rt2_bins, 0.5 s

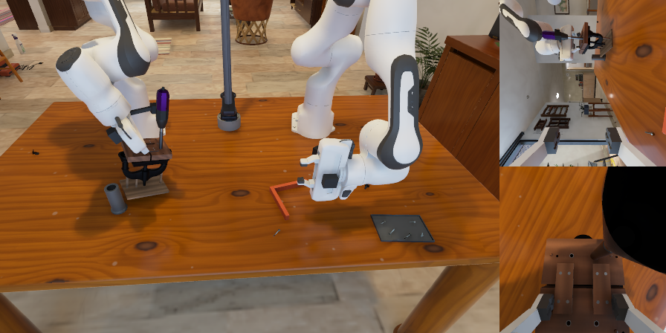R 383 -261 179, -15 33 -93, 90 44 1, 65. L 512 200 151, 0 -100 0, 0 0 -100, 52. Camera 1118 3 669, -78 6 -63, 7 100 1

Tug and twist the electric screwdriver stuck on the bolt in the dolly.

0 128 128 128 128 128 128 81 128 128 128 128 128 128 90
